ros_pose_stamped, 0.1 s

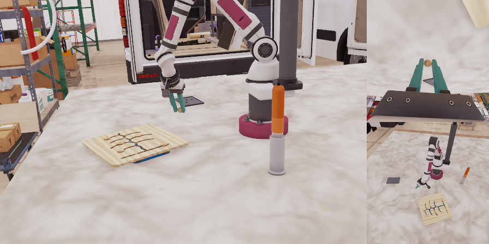R 271 -178 61, -21 -42 -88, 88 -47 2, 21. Camera 439 1155 443, -13 -94 -31, -99 15 -6
pose: {position: {x: 0.2714, y: -0.1779, z: 0.0614}, orientation: {x: 0.832, y: 0.499, z: -0.204, w: 0.132}}
gripper: {position: 0.0209}

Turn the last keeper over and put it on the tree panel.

pose: {position: {x: 0.2965, y: -0.1324, z: 0.0700}, orientation: {x: 0.825, y: 0.545, z: -0.121, w: 0.083}}
gripper: {position: 0.0163}
